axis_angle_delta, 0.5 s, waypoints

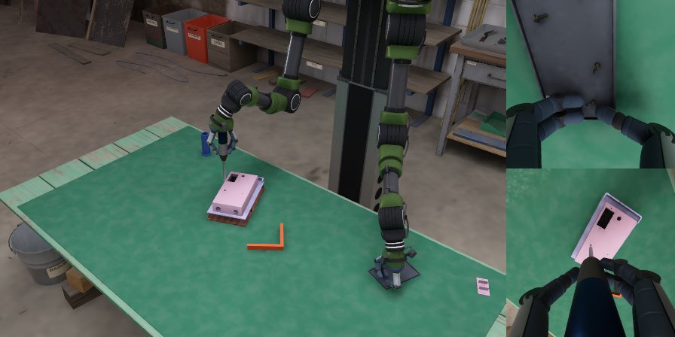R 553 -208 274, 0 0 -100, -87 49 0, 26, tips 0 -22 145, 12 21 146, -12 21 146. L 482 484 2, 1 -12 -99, 52 85 -10, 13, tips 0 14 127, 12 -17 130, -12 -15 130. Base. Camera 1633 961 1231, -61 -57 -55, -68 73 -1

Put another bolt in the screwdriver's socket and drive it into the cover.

right position: 0.0 0.1 0.1; rotation: 0.38 0.52 -0.77 0.4; gripper: 1.1; thumb: 0.0 1.9 -0.7; index: 0.0 -1.7 -0.6; middle: 0.0 -1.6 -0.5
left position: -0.1 -0.1 -0.2; rotation: -0.78 0.52 -0.34 0.5; gripper: 0.8; thumb: 0.0 0.0 0.3; index: 0.0 0.4 0.2; middle: 0.0 0.2 0.1
base: 0.0 -0.1 0.0
